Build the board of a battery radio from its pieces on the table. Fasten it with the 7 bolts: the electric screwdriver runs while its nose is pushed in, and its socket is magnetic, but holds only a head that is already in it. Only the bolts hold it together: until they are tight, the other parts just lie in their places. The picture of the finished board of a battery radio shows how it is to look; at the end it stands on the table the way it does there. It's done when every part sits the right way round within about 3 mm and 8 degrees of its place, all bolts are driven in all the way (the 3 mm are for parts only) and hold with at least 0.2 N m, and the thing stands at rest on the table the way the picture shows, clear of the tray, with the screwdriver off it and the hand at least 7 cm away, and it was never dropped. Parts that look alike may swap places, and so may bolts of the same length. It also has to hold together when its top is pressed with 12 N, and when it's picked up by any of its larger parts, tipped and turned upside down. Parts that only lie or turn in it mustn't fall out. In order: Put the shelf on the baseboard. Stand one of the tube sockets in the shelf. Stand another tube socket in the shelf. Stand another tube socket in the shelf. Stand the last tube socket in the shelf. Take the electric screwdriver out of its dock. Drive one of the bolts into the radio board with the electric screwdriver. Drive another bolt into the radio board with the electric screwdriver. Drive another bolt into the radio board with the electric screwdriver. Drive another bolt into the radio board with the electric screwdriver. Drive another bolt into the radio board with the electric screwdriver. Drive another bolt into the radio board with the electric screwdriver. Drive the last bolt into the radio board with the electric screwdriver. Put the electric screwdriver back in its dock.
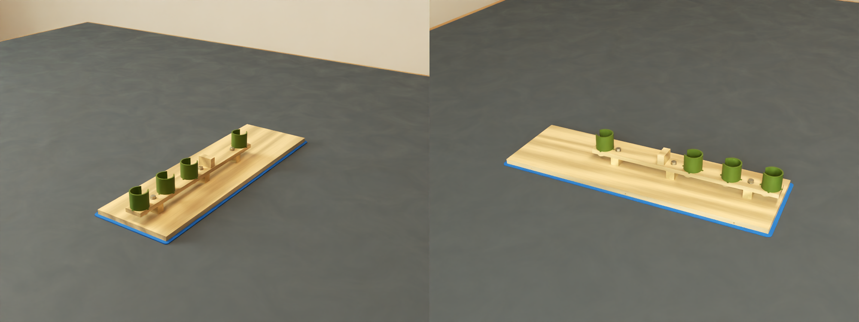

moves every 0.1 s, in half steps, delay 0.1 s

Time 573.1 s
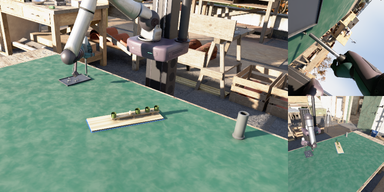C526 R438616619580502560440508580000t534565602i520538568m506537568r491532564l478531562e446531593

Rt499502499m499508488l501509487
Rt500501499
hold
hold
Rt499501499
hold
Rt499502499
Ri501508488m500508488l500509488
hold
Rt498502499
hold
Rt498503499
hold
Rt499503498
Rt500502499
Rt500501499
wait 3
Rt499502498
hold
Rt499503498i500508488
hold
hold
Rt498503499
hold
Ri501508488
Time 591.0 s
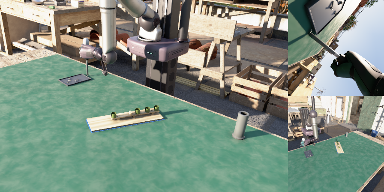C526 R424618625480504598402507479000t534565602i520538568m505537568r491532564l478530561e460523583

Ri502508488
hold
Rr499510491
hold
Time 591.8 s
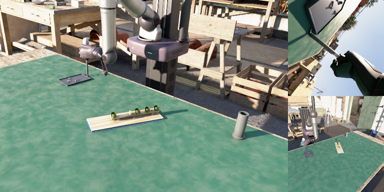C526 R424618625480504598402507479000t535565602i520538568m505537568r491532564l478530561e460523583

hold
Rt499502499r498510491
Ri501508487
Rt498502498
Rt498503498
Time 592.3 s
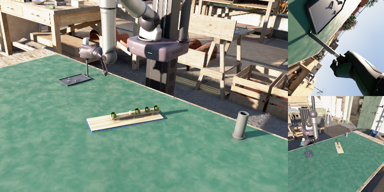C526 R424618625480504598402507479000t535564603i520538568m505537568r491532564l478530561e460523583

Rm501508488
hold
hold
Ri500508488m500508488
Rt498503498r499510491
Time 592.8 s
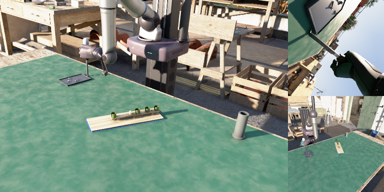C526 R424618625480504598402507479000t535564602i520538568m506537568r491532564l478530561e460523583

hold
Rt499504498
hold
Ri501508488
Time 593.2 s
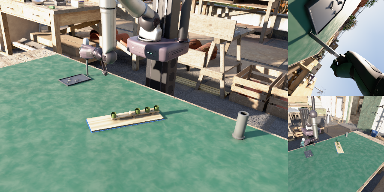C526 R424618625480504598402507479000t534565602i520538568m506537568r491532564l478530561e460523583

hold
hold
Rt499504497
Rr500510491
Rm499508488
Ri502508488
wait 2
Rl501509488
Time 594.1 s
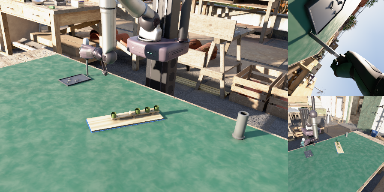C526 R424618625480504598402507479000t535565602i520538568m505537568r491532564l478530561e460523583

Rm500508488r499510491
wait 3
Rl500509488
Ri501508488r498510491
hold
Rt498504497
hold
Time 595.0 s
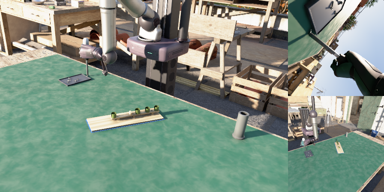C526 R424618625480504598402507479000t535565602i520538568m505537568r491532564l478531561e460523583

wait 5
R505498502500510500500r499510491
R513498503500526500500
R521498502500540500500
R525498501500548500500
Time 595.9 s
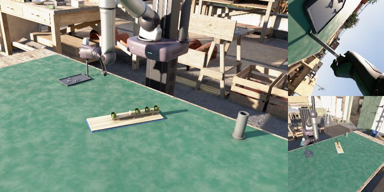C526 R425618625486503599401507486000t534565601i520538568m505537568r491532564l478531561e460523583

R527500500498550501500
R528500497498552501500i501508487
R529502494498552501500
R528502492499554498500t499504498
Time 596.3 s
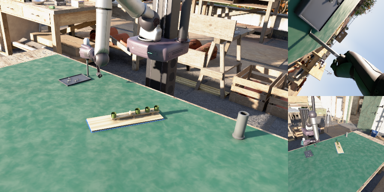C526 R430618625513503599401507512000t534565601i520538568m505537568r491532564l478531561e458524584

R528500492499554498500r500510491
R525500492499554498500
R525500492499552498500
R521500489499552498500
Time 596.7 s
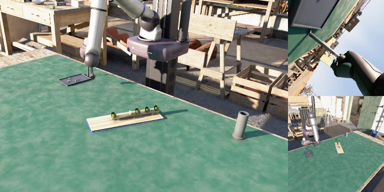C526 R435618624540503592408507540000t535565602i520538568m505537568r491532564l478531561e454526586

R517500489499542498500
R509500491
R503500492500514500500m501508488r499510491
R496498493
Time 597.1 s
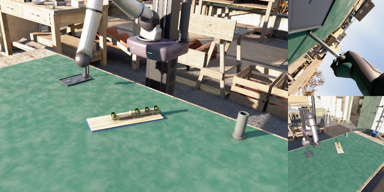C526 R438618622558503581419507558000t535565602i520538568m505537568r491532564l478530561e451528588

R495498494
R495500496
Rt498504497m500508488
R500498500r498510491
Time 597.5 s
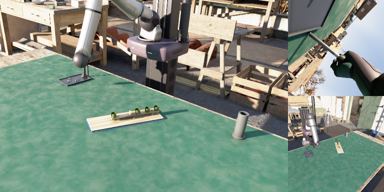C526 R438618621560503580420507559000t535565602i520538568m506537568r491532564l478531561e450529588

R500494500
R500490500
R501482502498498501500
R501474506496494505500
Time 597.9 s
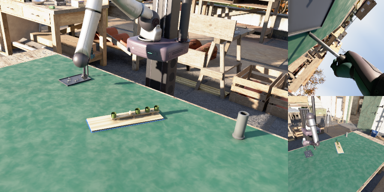C526 R438617620560503580420507559000t534565602i520538568m506537568r491532564l478531561e450529588

R505470513491488509500
R508474520488478515500m499508488
R510478528481472521500
R511484535476466524500
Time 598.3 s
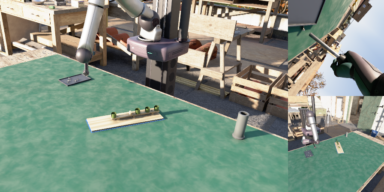C526 R438614622553509584415506553000t534565602i520538568m505537568r491532564l478531561e453523590

R509490540471466526500
R507496544468466525500r499510491
R503502546464470526500
R504506547460474523500t499504498
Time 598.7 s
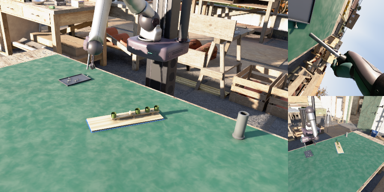C526 R438613628535527590407500537000t534565602i520538568m505537568r491532564l478531561e460513594

R504514547456478523500
R504520547452484520500
R504526543449490519500m500508488
R507528539447494516500
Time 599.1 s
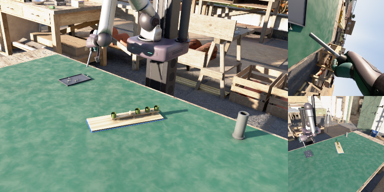C526 R438617635521550584404496526000t535565602i520538568m505537568r491532564l478531561e467504602

R508532534447500514500
R510536528447506511500r500510491
R514538522448510509500i501508488
R515540517447514507500
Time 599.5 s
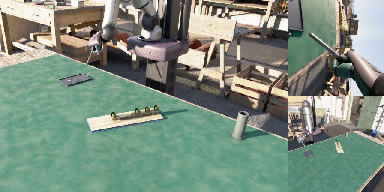C526 R439623640516572568404496528000t535565602i520538568m505537568r491532564l478531561e471499610

R518542513448516504500
R520542508449518502500t498504497m501508489
R521542502449520497500r499510491
R525540496450522494500
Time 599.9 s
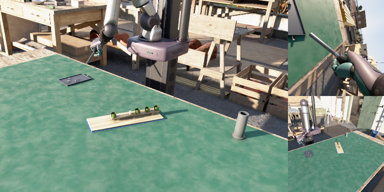C526 R441630641519587545407502536000t534565602i520538568m506537568r491532564l478531561e472496617

R525538492452524493500
R527536491452526491500
R527532486453526488500
R528530484456528484500m500508488r498510491
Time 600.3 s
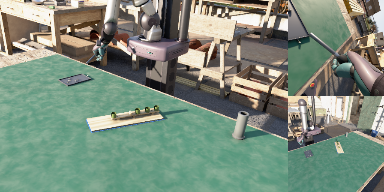C526 R445637639527595518412516545000t534565602i520538568m506537568r491532564l478531561e471496623

R527526479458528484500
R527522477459528481500
R526520476461528477500m499508489
R526518476462528475500
